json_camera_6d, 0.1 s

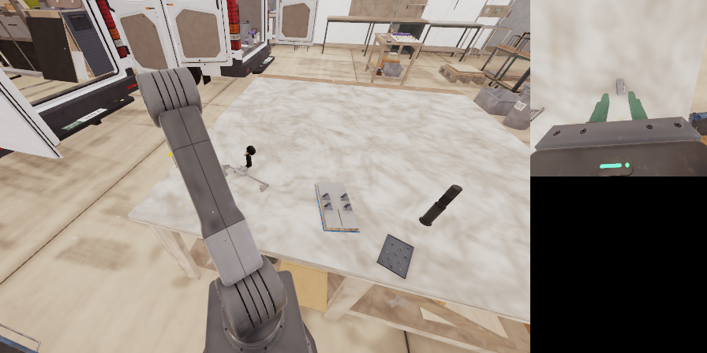R -243 75 916, 0 73 69, -30 65 -69, 34. Base. Camera 736, 0 -73 -68
{"arm": {"position": [-0.243, 0.075, 0.916], "rotation": [0.954, 0.208, -0.216, -0.300, 0.654, -0.694], "gripper": 0.034}, "base": [0.000, 0.000, 0.000]}

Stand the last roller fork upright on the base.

{"arm": {"position": [-0.243, 0.078, 0.918], "rotation": [0.954, 0.203, -0.220, -0.299, 0.649, -0.700], "gripper": 0.034}, "base": [0.000, 0.000, 0.000]}
